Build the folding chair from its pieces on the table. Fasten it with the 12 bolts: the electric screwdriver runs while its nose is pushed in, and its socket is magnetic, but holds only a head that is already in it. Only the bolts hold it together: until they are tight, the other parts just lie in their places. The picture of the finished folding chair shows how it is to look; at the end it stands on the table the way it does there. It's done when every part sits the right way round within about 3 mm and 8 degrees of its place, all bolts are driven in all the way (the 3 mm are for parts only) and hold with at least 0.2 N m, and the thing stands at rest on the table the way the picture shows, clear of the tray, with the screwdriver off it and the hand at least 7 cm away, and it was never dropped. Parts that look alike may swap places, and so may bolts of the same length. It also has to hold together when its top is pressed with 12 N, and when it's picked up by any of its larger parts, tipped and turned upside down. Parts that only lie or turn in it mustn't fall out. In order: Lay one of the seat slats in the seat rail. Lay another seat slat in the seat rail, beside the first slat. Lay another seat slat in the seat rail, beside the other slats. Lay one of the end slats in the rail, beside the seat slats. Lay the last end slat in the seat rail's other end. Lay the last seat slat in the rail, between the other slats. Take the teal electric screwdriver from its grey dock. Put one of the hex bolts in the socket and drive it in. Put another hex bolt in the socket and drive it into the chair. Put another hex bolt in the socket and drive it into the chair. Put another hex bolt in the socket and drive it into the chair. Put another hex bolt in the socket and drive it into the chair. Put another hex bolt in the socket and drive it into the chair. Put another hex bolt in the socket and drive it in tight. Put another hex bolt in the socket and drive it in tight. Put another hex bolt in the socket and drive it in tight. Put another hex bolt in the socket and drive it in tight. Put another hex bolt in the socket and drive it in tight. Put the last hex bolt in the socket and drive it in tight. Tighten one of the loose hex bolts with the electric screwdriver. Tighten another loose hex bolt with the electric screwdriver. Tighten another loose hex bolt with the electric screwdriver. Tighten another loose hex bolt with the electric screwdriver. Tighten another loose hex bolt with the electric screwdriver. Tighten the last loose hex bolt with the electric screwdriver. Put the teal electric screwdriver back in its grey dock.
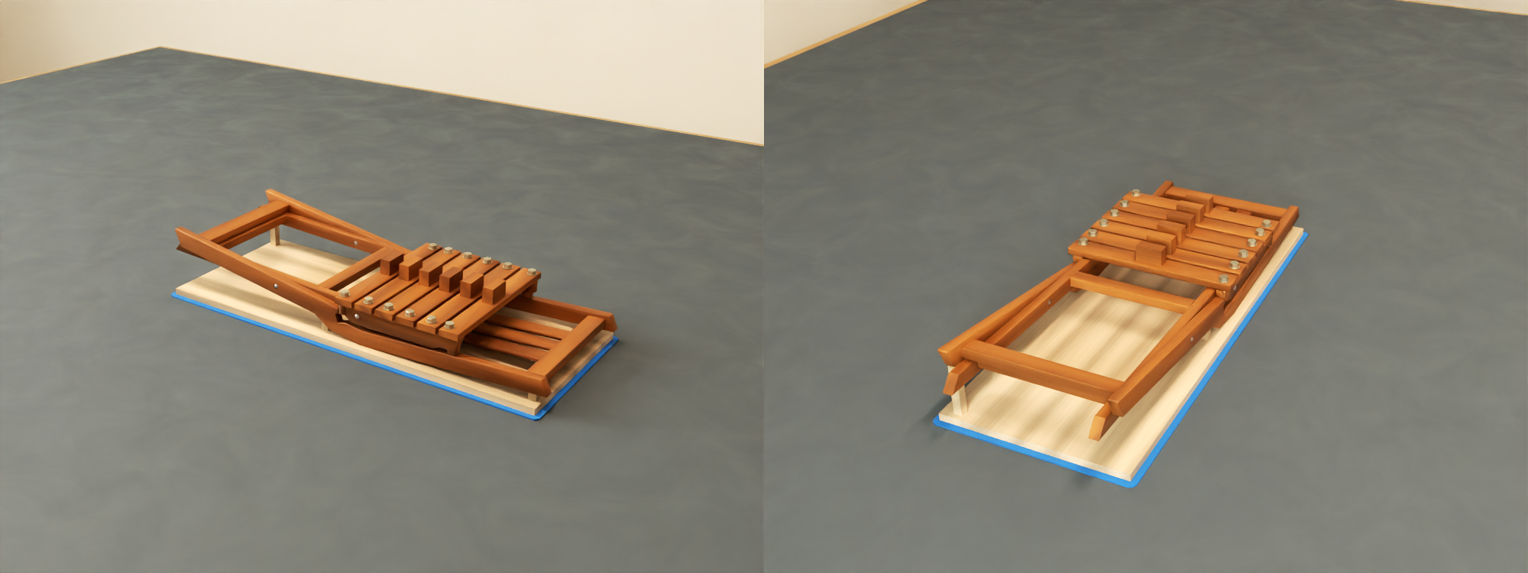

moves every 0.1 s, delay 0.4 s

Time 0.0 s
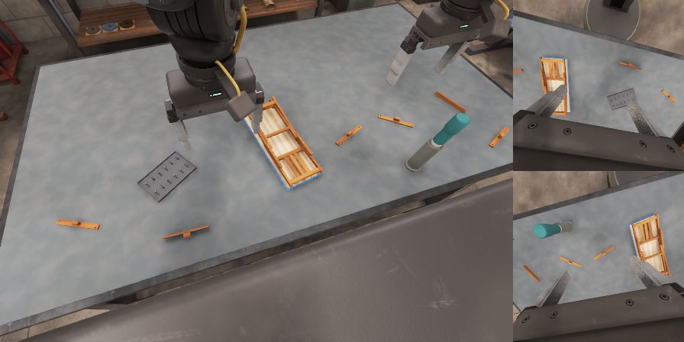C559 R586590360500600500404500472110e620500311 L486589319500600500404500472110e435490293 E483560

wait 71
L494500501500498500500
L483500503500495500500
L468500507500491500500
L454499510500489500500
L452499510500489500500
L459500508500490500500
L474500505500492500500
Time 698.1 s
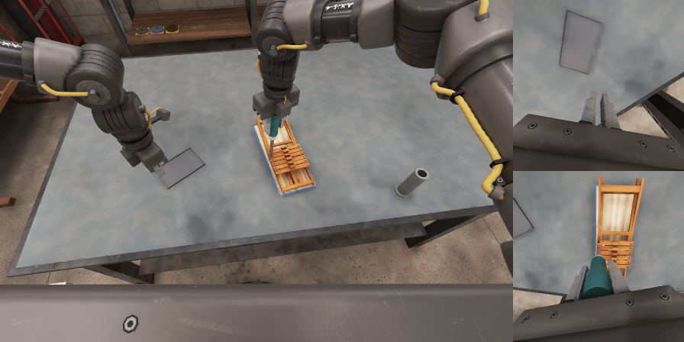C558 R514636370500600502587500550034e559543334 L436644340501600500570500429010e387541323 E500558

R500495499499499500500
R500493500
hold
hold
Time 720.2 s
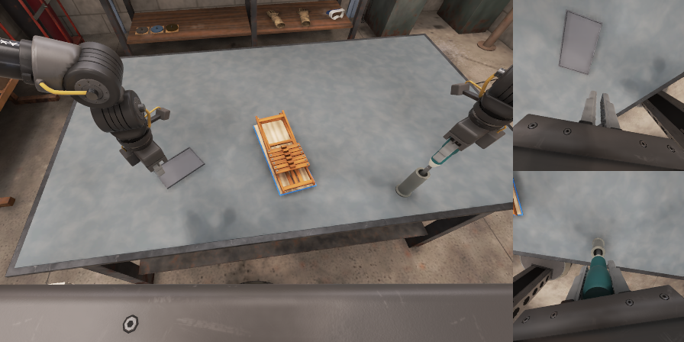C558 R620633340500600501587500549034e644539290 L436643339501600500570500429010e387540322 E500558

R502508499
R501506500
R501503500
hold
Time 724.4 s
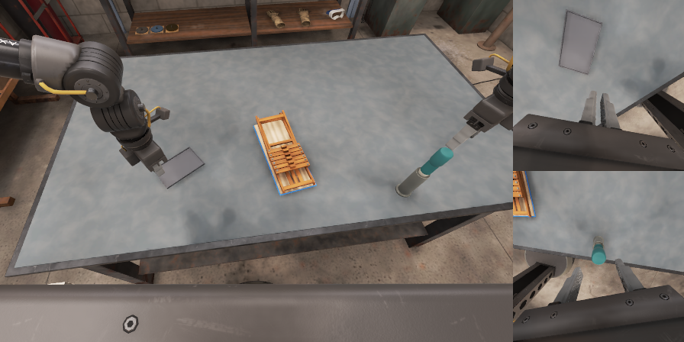C558 R620615340499600501587500549060e645531286 L436643340501600500570500429010e387540323 E500558

hold
hold
hold
hold
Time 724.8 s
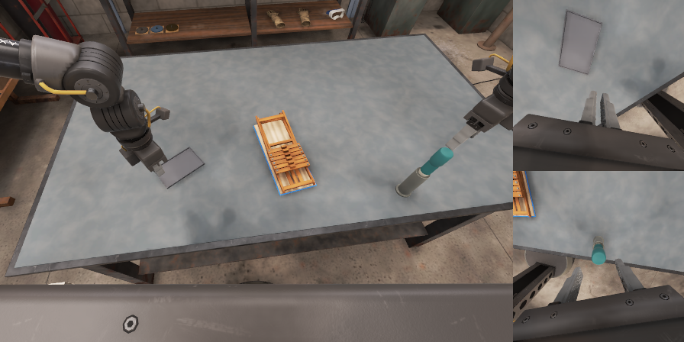C558 R620615340499600501587500549060e645531286 L436643340501600500570500429010e387540322 E500558

done
